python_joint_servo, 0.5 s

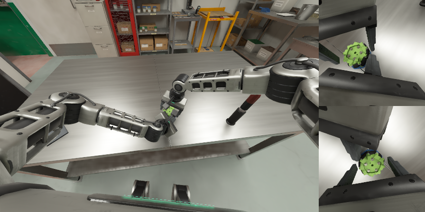R joints 85 15 -113 78 91 -55 -97, 481 -19 40, 6 16 -99, 33 93 17, 88. L joints 62 21 -111 102 -4 -56 -118, 440 -41 20, 69 -41 -60, -70 -59 -40, 0. Torso joints 407. Base. Head 5 50. Camera 115 7 516, 64 6 -77, 9 -100 0
right.servo_j([1.479, 0.256, -1.975, 1.366, 1.592, -0.964, -1.689])
right.gripper.move(0.088)
left.servo_j([1.076, 0.359, -1.932, 1.784, -0.069, -0.974, -2.061])
left.gripper.move(0.000)
torso.move(0.407)
base.move(0.000, 0.000, 0.000)
head.move(0.088, 0.874)

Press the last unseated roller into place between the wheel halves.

right.servo_j([1.478, 0.260, -1.974, 1.364, 1.594, -0.965, -1.695])
left.servo_j([1.074, 0.348, -1.930, 1.757, -0.068, -0.959, -2.060])
